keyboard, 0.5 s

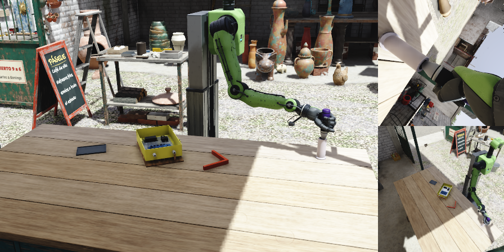R 621 658 1600, 29 15 -95, 94 16 31, 0, tips 36 65 102, 20 36 71, 5 34 70, -9 30 66. Base. Camera 1590, -1 37 93, 100 3 0

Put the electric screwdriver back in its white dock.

> d1 f2 s3 z75 thumb -14 -73 27 index 3 56 72 middle -2 60 68 ring -5 50 72
